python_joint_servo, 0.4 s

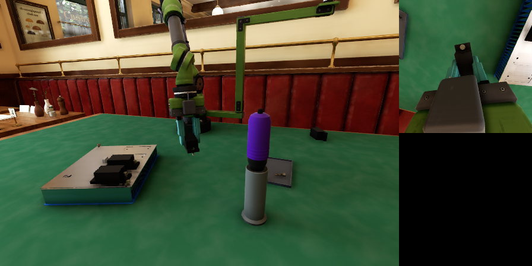R joints 7 21 34 118 -26 46 -15, 350 158 86, 9 9 -99, 63 -78 -1, 33. Camera 831 410 283, -86 -40 -31, -40 91 -4
arm.servo_j([0.123, 0.364, 0.599, 2.051, -0.456, 0.794, -0.264])
arm.gripper.move(0.033)

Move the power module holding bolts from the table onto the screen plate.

arm.servo_j([0.060, 0.336, 0.435, 2.003, -0.464, 0.868, 0.133])
arm.gripper.move(0.000)
